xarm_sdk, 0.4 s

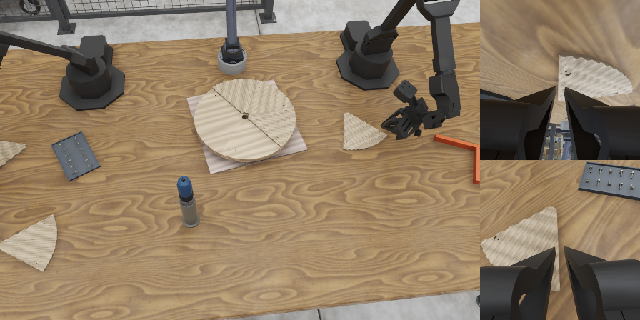R 372 -715 811, -45 44 -77, 70 71 0, 10. L 340 428 805, -46 -43 -77, 69 -73 0, 10. Camera 1031 -111 1744, -54 8 -84, 11 99 2
right.set_servo_cartesian([372.4, -715.2, 811.3, -179.9, -39.4, 135.6])
right.set_gripper_position(135)
left.set_servo_cartesian([340.4, 428.5, 805.5, -179.9, 39.4, 43.4])
left.set_gripper_position(133)

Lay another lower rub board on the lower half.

right.set_servo_cartesian([374.6, -724.8, 807.6, -180.0, -39.4, 135.1])
left.set_servo_cartesian([340.4, 428.5, 805.6, -180.0, 39.3, 43.3])
